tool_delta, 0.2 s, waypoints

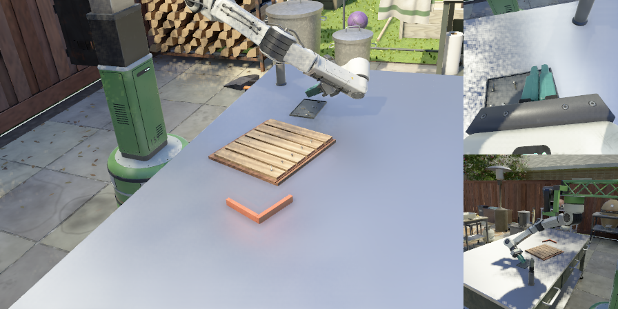R 223 749 1724, -68 51 52, 55 -11 83, 6. Base. Camera 1559, -5 50 87, 99 10 0

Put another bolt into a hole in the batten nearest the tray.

R505433449491452506499 B500500500
